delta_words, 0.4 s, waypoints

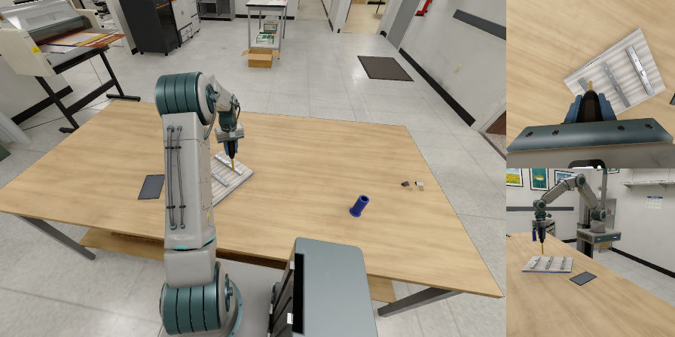R -95 599 668, 1 100 -2, -94 0 -34, 29. Base. Head -80 47. Camera 784, 0 73 68, 100 0 0

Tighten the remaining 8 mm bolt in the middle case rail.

R left 40 down 3 near 38 ccw 1 close 10 B500500500 E502500
